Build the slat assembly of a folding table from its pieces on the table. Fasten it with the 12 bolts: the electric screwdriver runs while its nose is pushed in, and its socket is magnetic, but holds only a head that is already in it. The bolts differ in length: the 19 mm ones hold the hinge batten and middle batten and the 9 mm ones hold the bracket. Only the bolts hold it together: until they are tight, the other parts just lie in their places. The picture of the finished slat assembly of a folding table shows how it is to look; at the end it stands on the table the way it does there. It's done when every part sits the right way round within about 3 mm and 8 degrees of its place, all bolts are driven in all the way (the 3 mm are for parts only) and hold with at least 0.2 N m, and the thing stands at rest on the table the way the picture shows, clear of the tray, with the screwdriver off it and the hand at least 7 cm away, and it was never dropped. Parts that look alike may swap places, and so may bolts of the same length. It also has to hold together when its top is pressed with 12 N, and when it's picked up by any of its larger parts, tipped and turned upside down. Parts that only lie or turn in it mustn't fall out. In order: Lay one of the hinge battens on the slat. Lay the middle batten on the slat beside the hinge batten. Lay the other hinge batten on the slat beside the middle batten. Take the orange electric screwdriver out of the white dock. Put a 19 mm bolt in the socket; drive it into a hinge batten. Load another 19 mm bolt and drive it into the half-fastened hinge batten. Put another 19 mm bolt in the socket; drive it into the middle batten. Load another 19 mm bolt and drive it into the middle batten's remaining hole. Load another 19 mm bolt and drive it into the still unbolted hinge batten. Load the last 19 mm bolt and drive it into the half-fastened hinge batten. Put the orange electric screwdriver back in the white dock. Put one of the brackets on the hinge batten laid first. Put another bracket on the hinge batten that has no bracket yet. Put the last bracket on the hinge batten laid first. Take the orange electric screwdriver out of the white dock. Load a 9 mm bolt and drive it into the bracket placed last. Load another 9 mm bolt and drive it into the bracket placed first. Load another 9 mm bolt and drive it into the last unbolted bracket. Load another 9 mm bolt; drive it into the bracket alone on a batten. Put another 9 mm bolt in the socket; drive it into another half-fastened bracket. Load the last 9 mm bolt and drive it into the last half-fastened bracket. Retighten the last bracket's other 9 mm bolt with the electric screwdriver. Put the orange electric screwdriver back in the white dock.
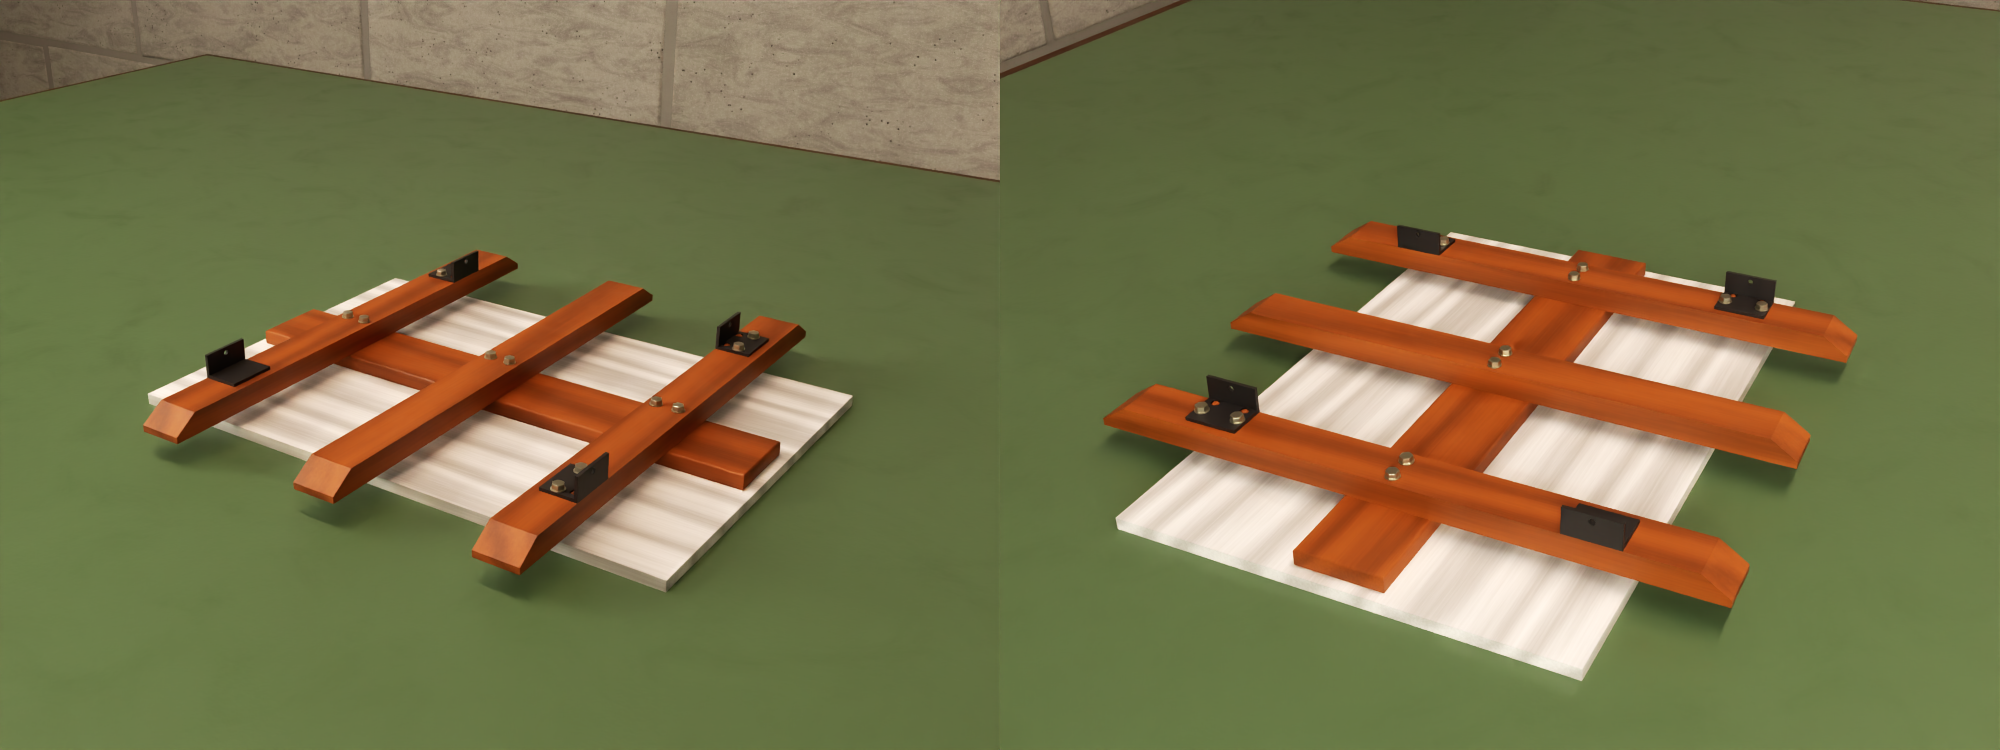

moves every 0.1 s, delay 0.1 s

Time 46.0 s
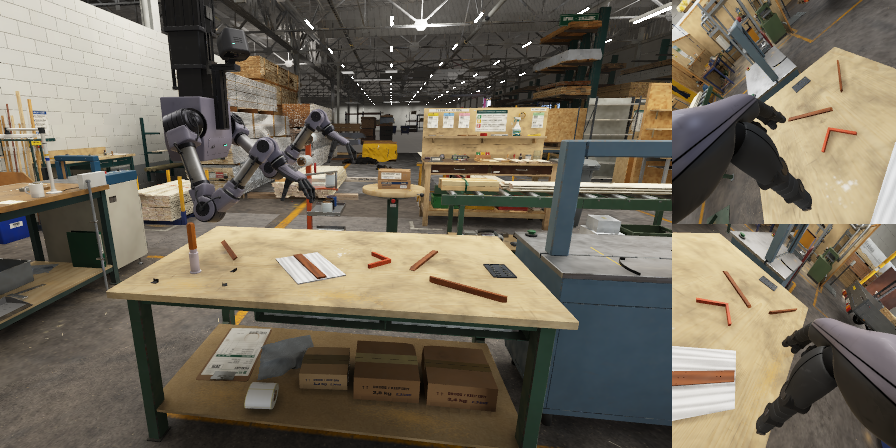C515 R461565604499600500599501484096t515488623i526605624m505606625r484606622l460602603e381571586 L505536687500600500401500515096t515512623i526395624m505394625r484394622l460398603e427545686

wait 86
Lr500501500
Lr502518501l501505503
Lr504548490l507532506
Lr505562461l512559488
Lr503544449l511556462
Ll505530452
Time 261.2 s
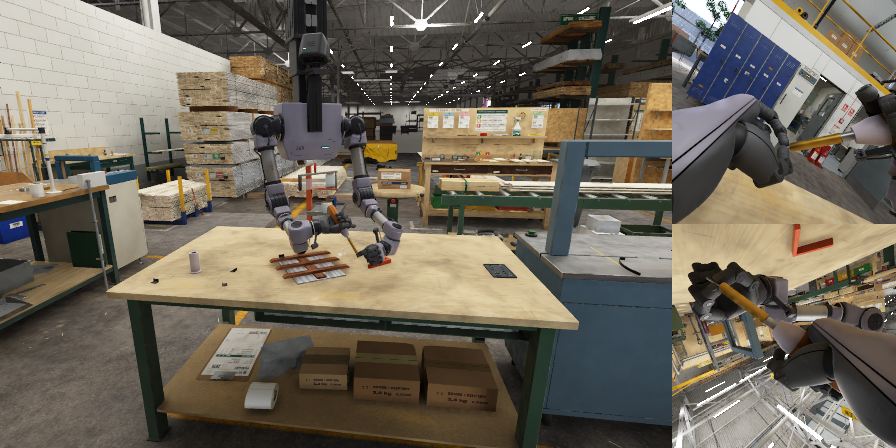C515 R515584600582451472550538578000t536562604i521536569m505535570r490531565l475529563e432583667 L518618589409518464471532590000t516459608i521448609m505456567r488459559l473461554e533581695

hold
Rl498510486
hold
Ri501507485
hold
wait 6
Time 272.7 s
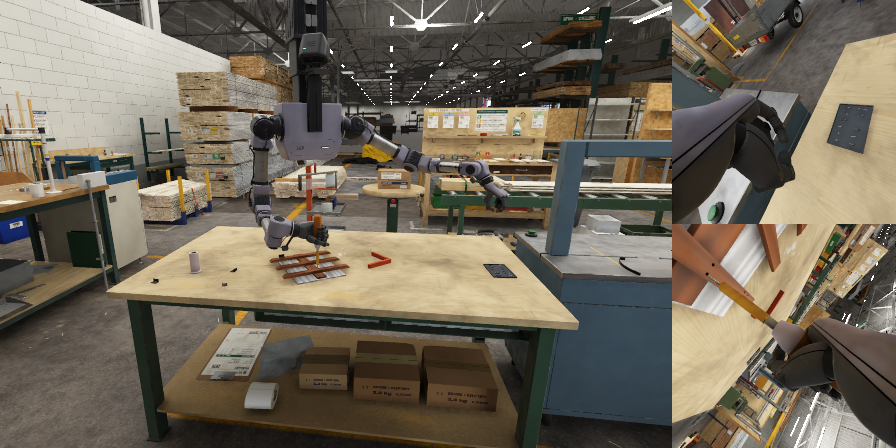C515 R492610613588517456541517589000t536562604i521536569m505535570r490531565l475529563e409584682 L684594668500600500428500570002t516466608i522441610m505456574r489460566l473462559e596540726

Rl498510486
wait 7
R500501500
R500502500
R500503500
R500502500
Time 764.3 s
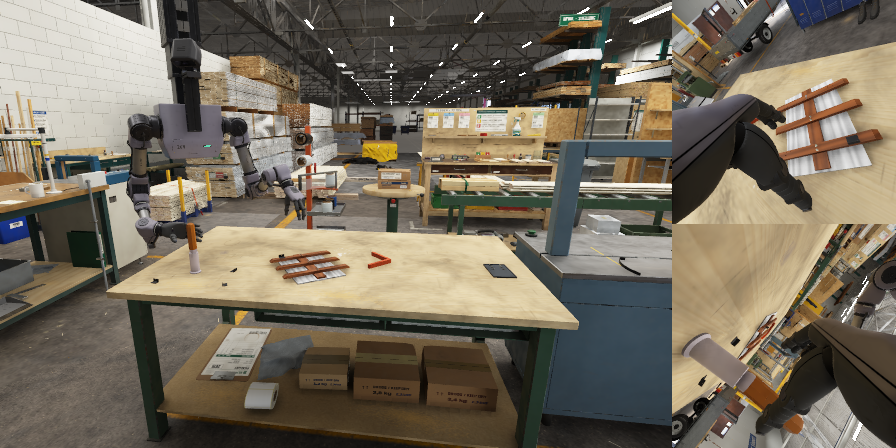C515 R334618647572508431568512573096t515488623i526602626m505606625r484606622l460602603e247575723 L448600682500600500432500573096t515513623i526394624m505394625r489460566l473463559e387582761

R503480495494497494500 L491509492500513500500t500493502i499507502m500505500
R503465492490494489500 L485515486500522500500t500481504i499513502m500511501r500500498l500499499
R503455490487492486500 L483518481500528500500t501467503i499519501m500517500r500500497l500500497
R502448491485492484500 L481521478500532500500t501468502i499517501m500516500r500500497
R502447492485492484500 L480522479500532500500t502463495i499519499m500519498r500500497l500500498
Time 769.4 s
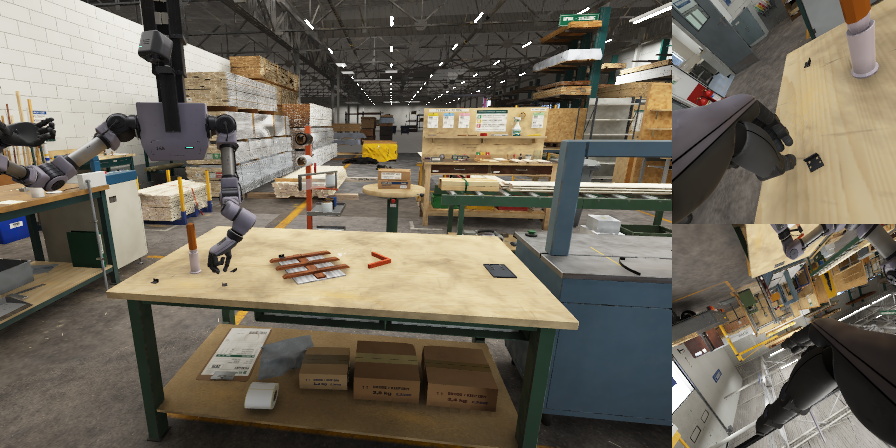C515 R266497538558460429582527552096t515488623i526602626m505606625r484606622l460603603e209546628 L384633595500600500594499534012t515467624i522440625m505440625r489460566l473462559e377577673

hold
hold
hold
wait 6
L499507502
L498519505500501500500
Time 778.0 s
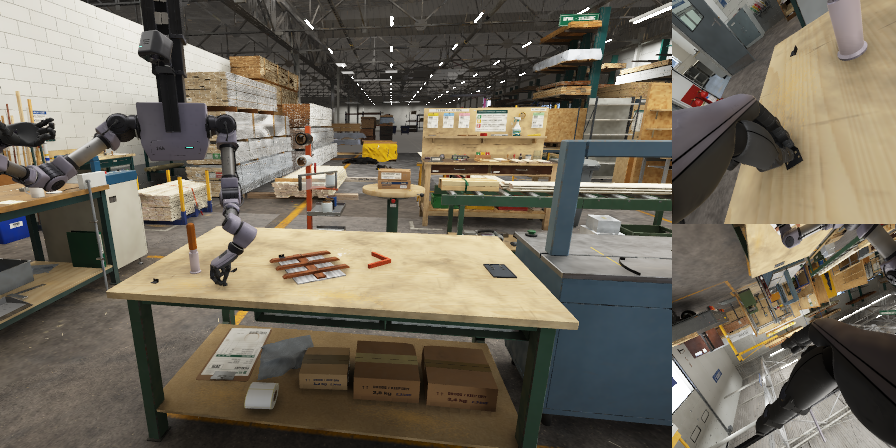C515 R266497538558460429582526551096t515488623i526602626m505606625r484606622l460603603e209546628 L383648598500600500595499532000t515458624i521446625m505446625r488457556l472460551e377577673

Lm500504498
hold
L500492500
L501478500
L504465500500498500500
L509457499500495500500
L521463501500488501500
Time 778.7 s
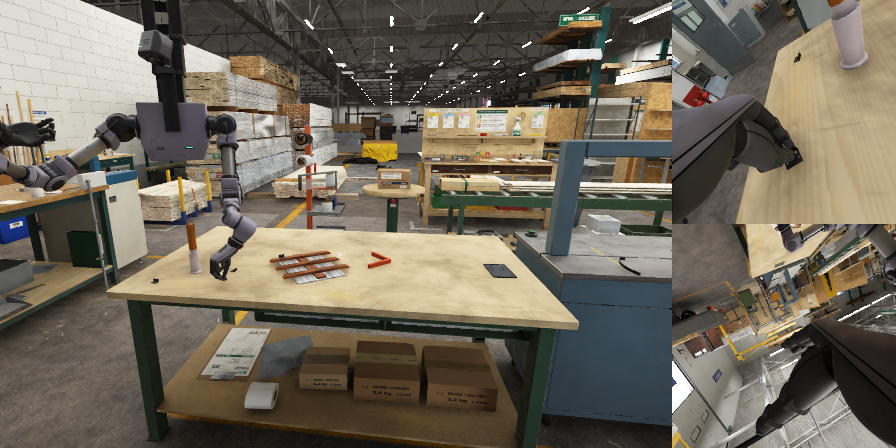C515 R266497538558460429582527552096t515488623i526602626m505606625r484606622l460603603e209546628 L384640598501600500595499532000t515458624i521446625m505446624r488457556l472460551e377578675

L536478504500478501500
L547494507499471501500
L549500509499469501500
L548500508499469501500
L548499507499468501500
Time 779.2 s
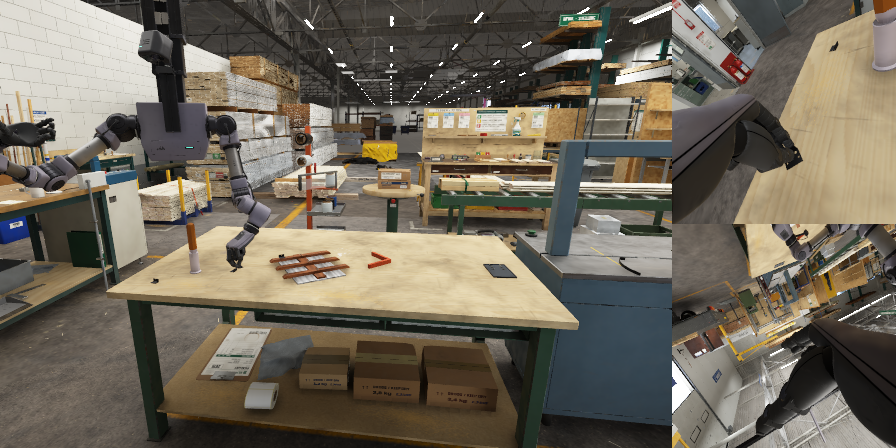C515 R266497538558460429581527552096t515488623i526602626m505606625r484606622l460603603e209546628 L404630601499600499572501569000t515458624i521446625m505446624r488457556l472460551e392580691

L548499508498469501500
L549499510498468501500
L550499510499468501500
L549500508499469500500
L549500507499469500500
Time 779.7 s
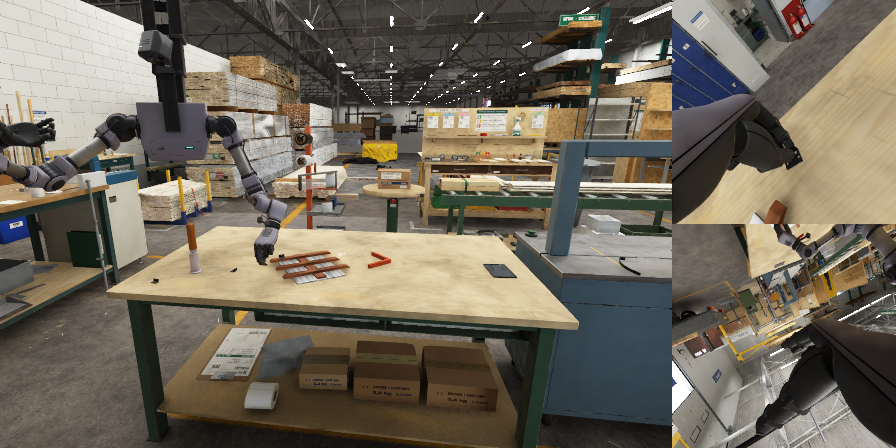C515 R266497538558460429581526552096t515488623i526602626m505606625r484606622l460603603e209546628 L426629605498600497530503595000t515458624i521446625m505446624r488457556l472460551e402577702

L549500507499468500500
L549499506499468500500
L550501505499468500500
L543507503499473500500
L531517502500481499500
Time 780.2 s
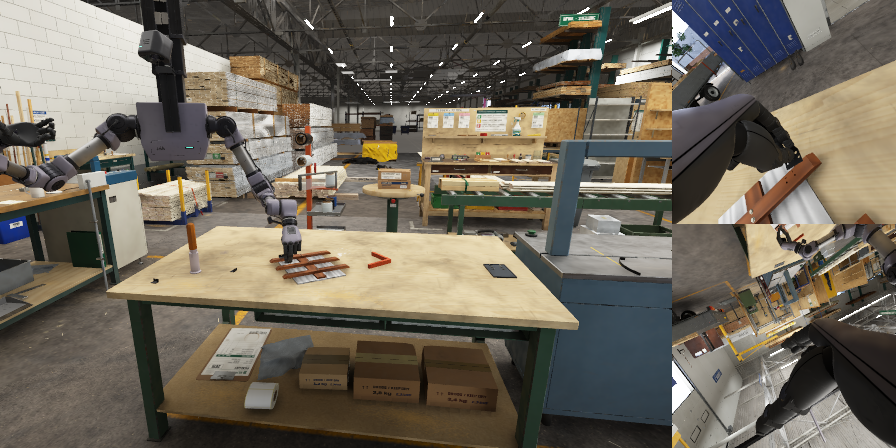C515 R266497538558460429582526552096t515488623i526602626m505606625r484606622l460603603e209546628 L451629608499600495475505597000t515458624i521446625m505446624r488457556l472460551e409575706

L517519501500489499500
L506512501
Li499508497
hold
hold
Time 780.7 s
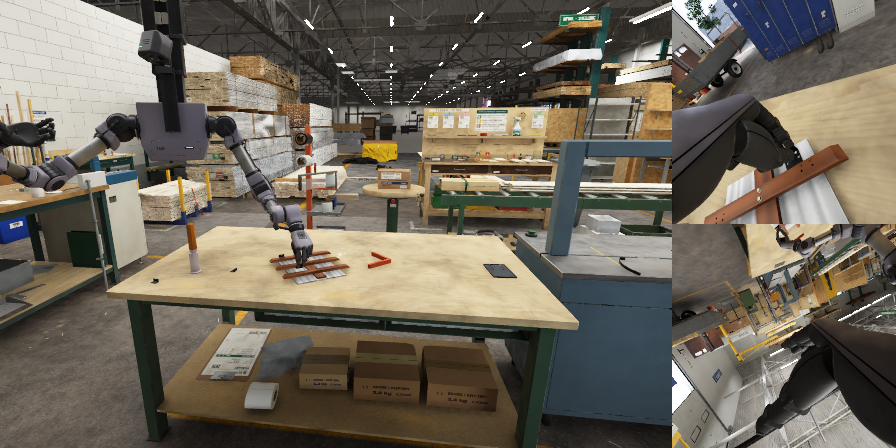C515 R266497538558460429582526551096t515488623i526602626m505606625r484606622l460603603e208546628 L460634609500600494457505590000t515458624i521446625m505446624r488457556l472460551e408575703

hold
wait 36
L499502500
L495506502501498500500
L492510504
L493512504
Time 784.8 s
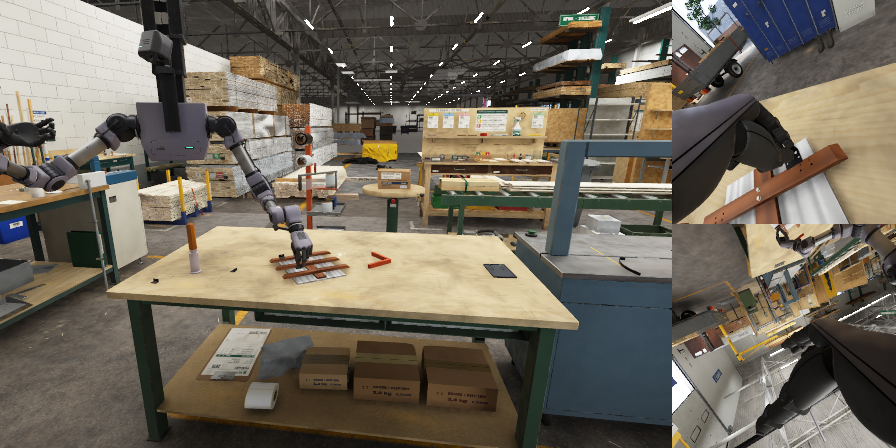C515 R266497538558460429582526551096t515488623i526602626m505606625r484606622l460603603e209546628 L459635609500600495457505590000t515458624i521447625m505446624r488457556l472460551e407575702

L497510502500499500500
hold
hold
hold
hold
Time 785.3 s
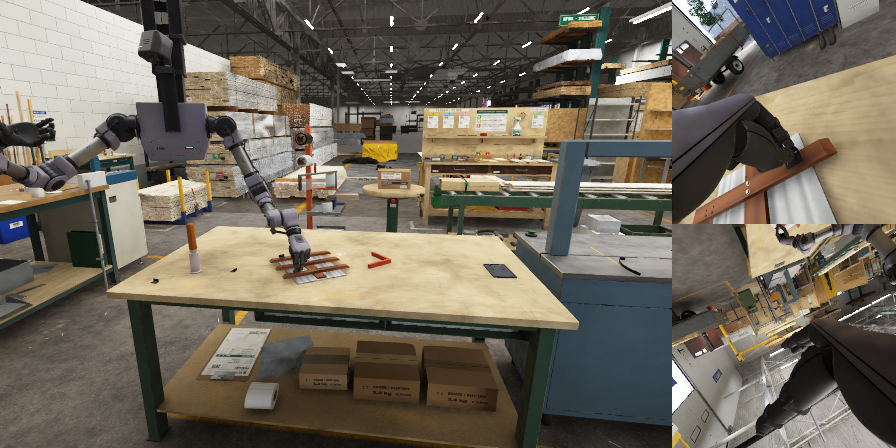C515 R266497538558460429582526551096t515488623i526602626m505606625r484606622l460603603e209546628 L457639610500600495455504589000t515458624i521447625m505446624r488457556l472460551e405576702

hold
hold
hold
Lt501489496
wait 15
Lt502490497
hold
hold
Lt502489496
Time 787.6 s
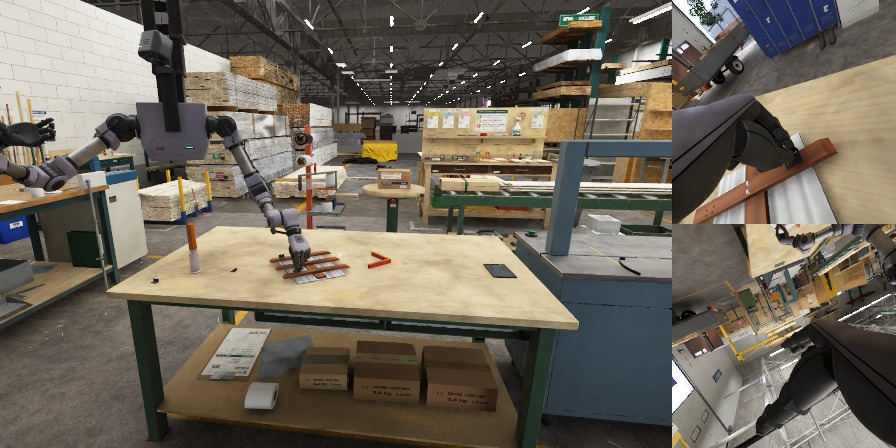C515 R266497538558460429582526551096t515488623i526602626m505606625r484606622l460603603e209546628 L457639610500600495455504589000t515459624i521447625m505446624r488457556l472460551e405576702

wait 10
Lt501489496
hold
hold
hold
L500502500500501500500
L500503501
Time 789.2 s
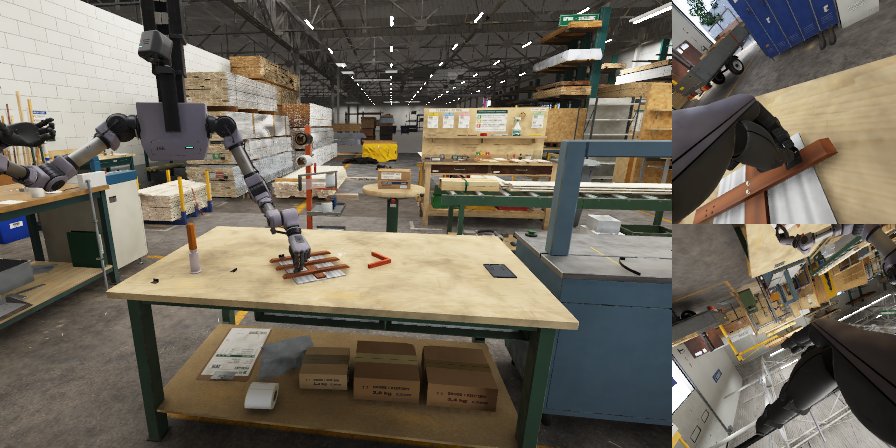C515 R266497538558460429582526551096t515488623i526602626m505606625r484606622l460603603e209546628 L457639610500600495455504589000t514458624i521447625m505446624r488457556l472460551e405576702

L500503501500501500500
Lt502490497
Lt501496499i500503499m500502499
Lt500501500i500499500m500499500
hold
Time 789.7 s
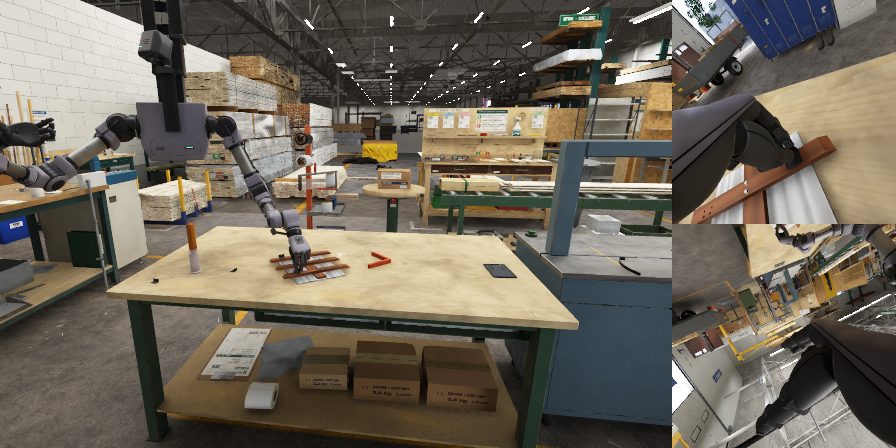C515 R266497538558460429582526551096t515488623i526602626m505606625r484606622l460603603e209546628 L457640611500600495456504590000t515460625i521446625m505445625r488457556l472460551e405576702

Li500499500m500499500
Lt500501500i500499500m500499500
Lt500502500i500498500m500498500
Lt500507500i500495500m500495500r500501502l500501501
Lt500506500r500501505l500501504
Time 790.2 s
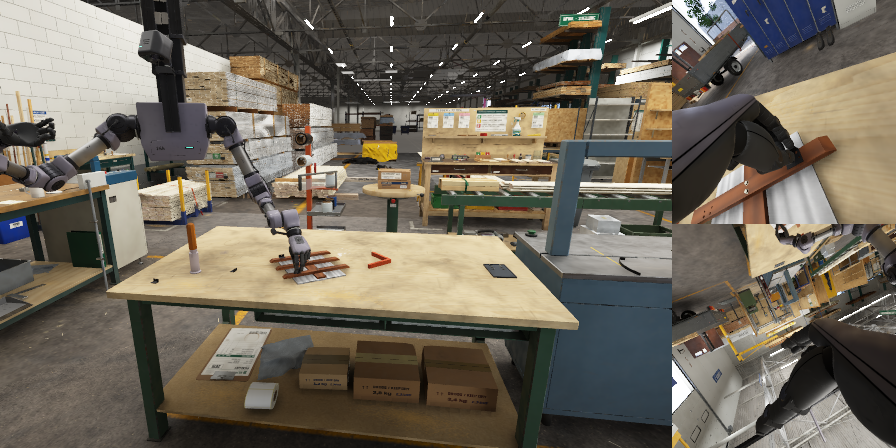C515 R266497538558460429582526551096t515488623i526602626m505606625r484606622l460603603e209546628 L457640611500600495456504590003t514462625i521444625m505443625r488457556l472460551e405576702

Lr500503506l501503506
Lm500500501r500502507l501502506
Ll500501504
Lt501500500r500500504l500500503
hold
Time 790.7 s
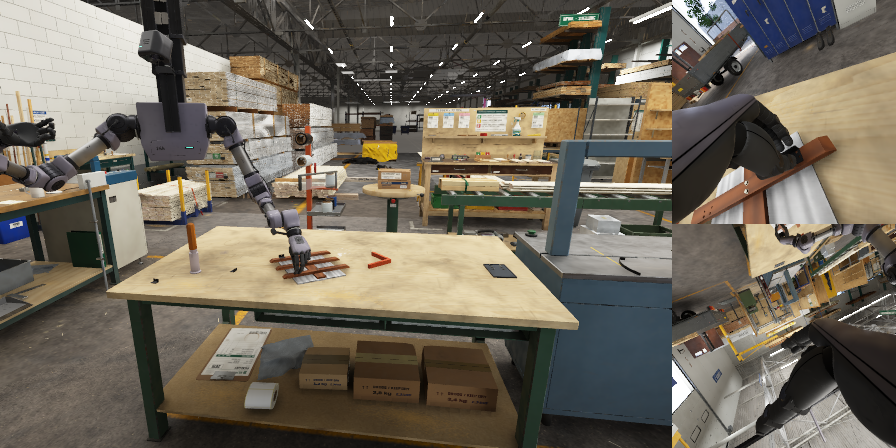C515 R266497538558460429582526551096t515488623i526602626m505606625r484606622l460603603e209546628 L457640611500600495456504590012t514467625i522440625m505440626r489460564l473462558e405576702

hold
Lm500499500
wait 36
L499499500
L499494500
L500488500
L503480501
L505475501
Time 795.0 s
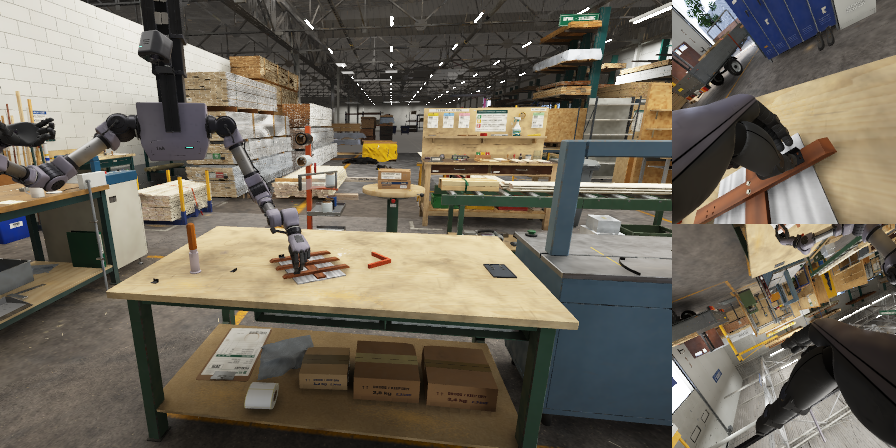C515 R266497538558460429582527551096t515488623i526602626m505606625r484606622l460603603e209546628 L457638611500600495456505590012t515467625i522440625m505439626r489460566l473463559e405576703

L506473501
L504479501
L502489501
hold
hold
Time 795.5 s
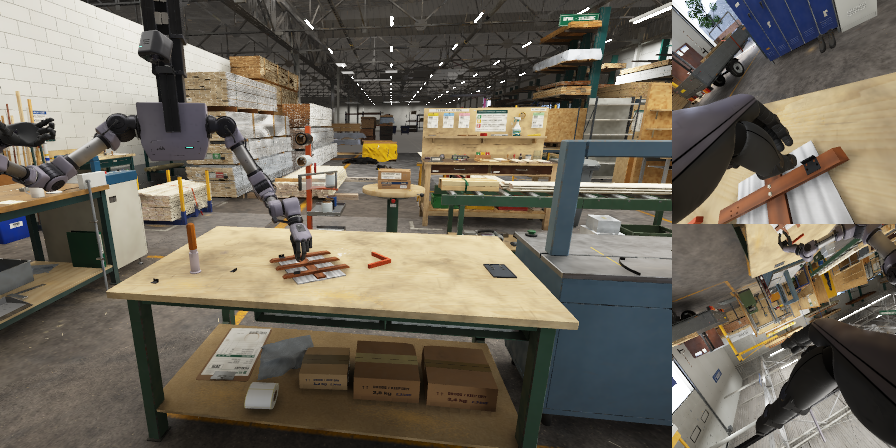C515 R266497538558460429582526552096t515488623i526602626m505606625r484606622l460603603e209546628 L459627611500600495456505590012t515467625i522440625m505439626r489460566l473463559e410574707

hold
hold
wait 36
L499500505500498500500
L496499517500491501500
L491499531500484501500
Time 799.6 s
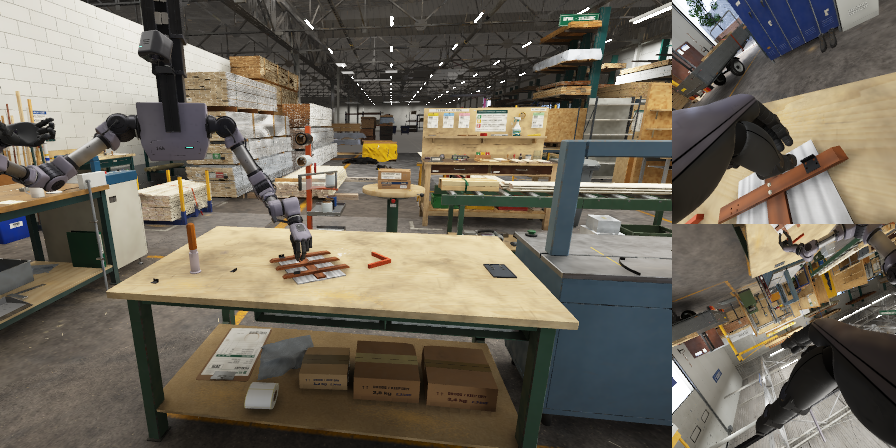C515 R266497538558460429582527551096t515488623i526602626m505606625r484606622l460603603e209546628 L459627612500600495454504589012t515467625i522440625m505439626r489460566l473463559e410574708

L487499543501477501500
L485499549501473501500
L485498551501472501500
L486497552501472500500
L486496552501471500500
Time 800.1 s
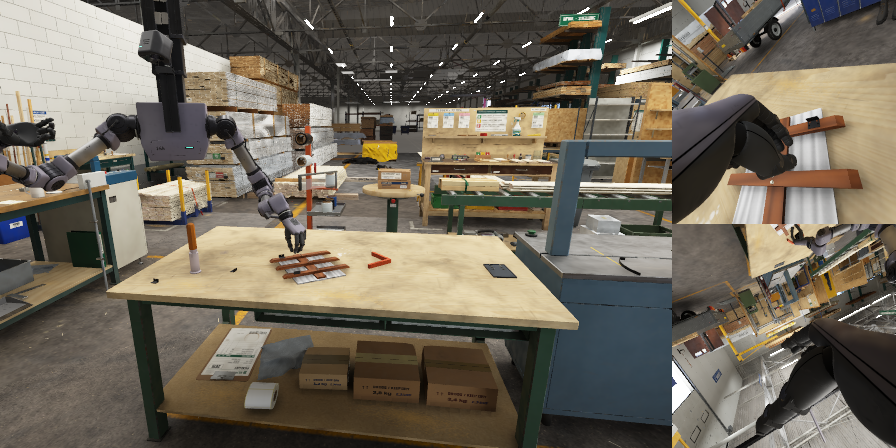C515 R266497538558460429581527552096t515488623i526602626m505606625r484606622l460603603e209546628 L452626635500600496422503562012t515467625i522440625m505439626r489460566l473463559e405574727

L485498551501471501500
L485500551501472501500
L485501553502471501500
L485499553502471501500
L484498551502471501500
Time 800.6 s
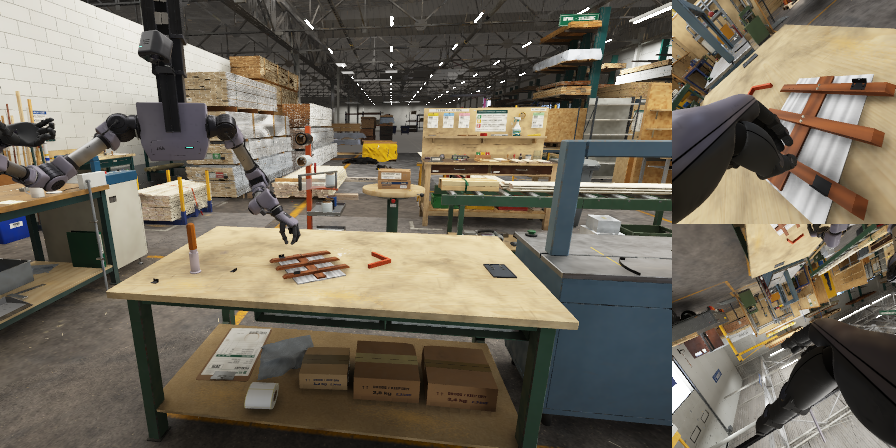C515 R266497538558460429581527552096t515488623i526602626m505606625r484606622l460603603e209546628 L444625661501600497401501517012t515467625i522440625m505439626r489460566l473463559e397570744

L483497553501471501500
L484497550501474501500
L486497544502477501500
L490498531502482501500
L495499514501491501500
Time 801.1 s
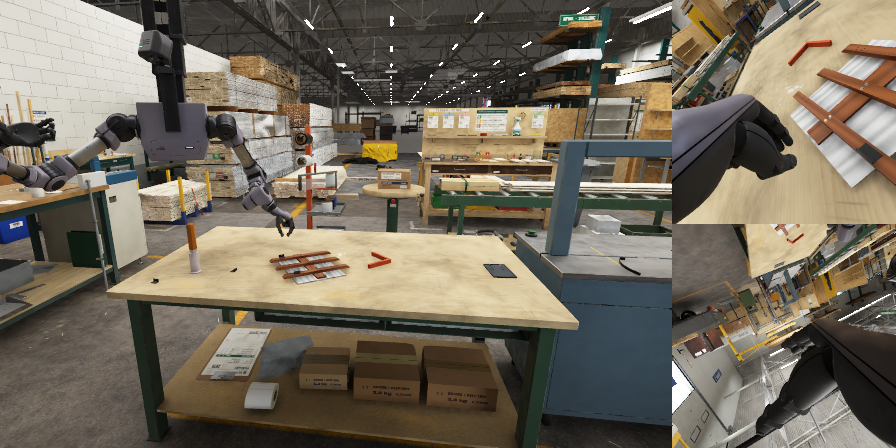C515 R266498538558460429581526552096t515488623i526602626m505606625r484606622l460603603e209546628 L436623686501600499404500472012t515467625i522440625m505439626r489460566l473463559e391564757

hold
hold
L500501500
hold
B499500498
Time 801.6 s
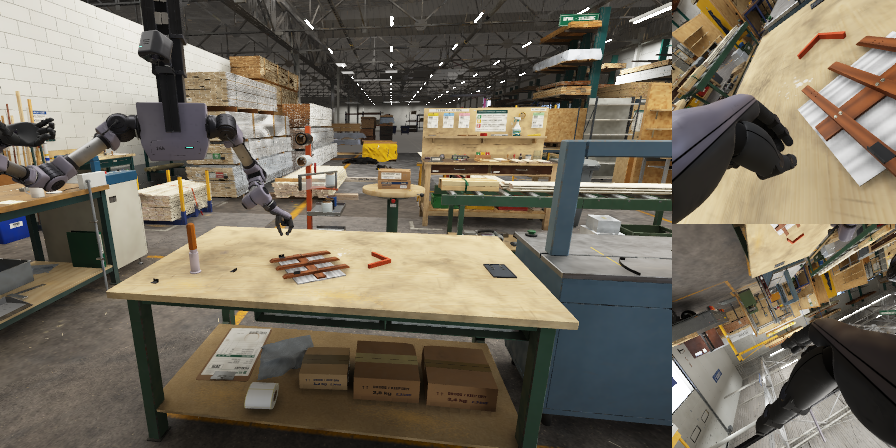C515 R266497538558460429582526551096t515488623i526602626m505606625r484606622l460603603e209546628 L436623688500600499405500468012t515467625i522440625m505439626r489460566l473463559e391563759

B498498489
B495495476
B492493461
B489491449
B486489438
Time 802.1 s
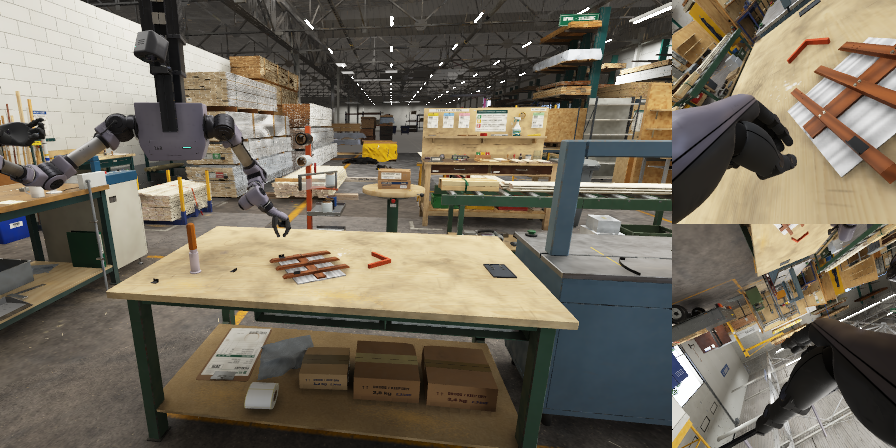C515 R251497544552460424585527545096t515488623i526602626m505606625r484606622l460603603e202546635 L432623680500600499403500475012t515467625i522440625m505439626r489460566l473463559e392563755

B484487429
B483486423
B483486421
B482486419
B483487422
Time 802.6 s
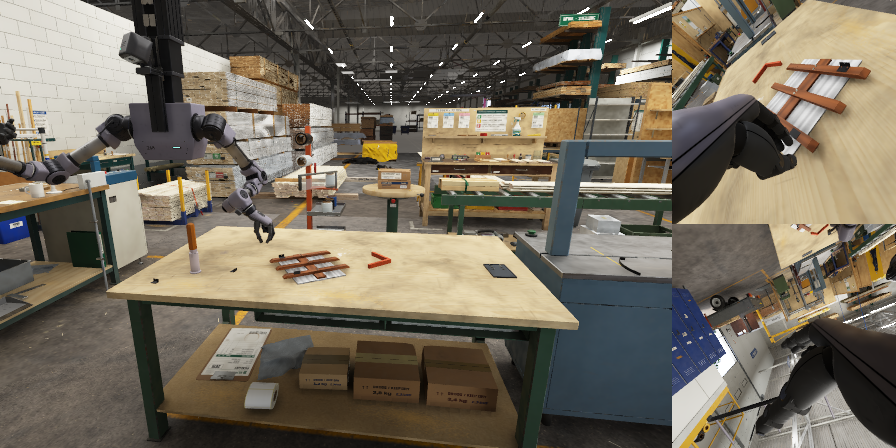C515 R204497572531460414594527521096t515488623i526602626m505606625r484606622l460603603e181546671 L414623656500600500400500501012t515467625i522440625m505439626r489460566l473463559e395563740

B484488426
B485489432
B487489441
B490491453
B493494467
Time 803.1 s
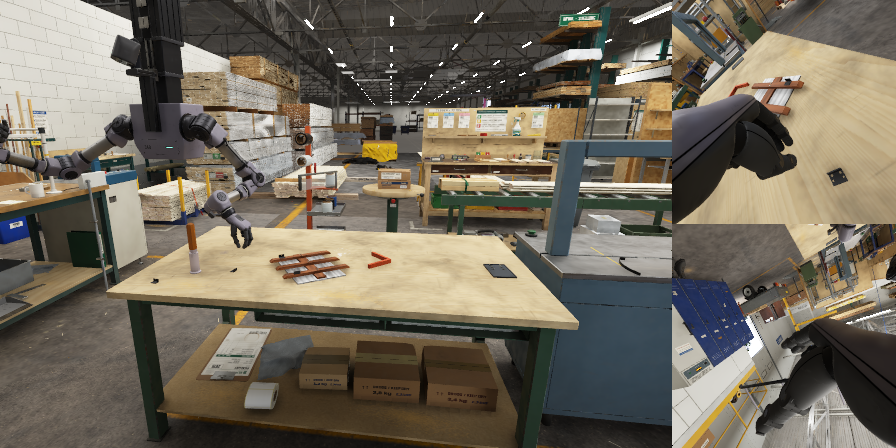C515 R167497610508461408596527497096t515488623i526602626m505606625r484606622l460603603e170546716 L391624639500600500403500526012t515467625i522440625m505439626r489460566l473463559e394563722

B496497479
hold
hold
hold
hold
